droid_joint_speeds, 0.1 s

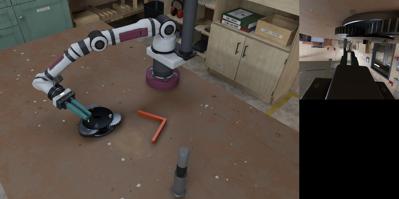R joints 17 86 38 7 137 -5, 462 62 87, -26 93 -25, -96 -27 0, 10. Camera 737 746 758, -50 -57 -65, -75 66 0

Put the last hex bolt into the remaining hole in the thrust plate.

[0.00, 0.08, -0.12, -0.01, 0.03, 0.01, 1.00]
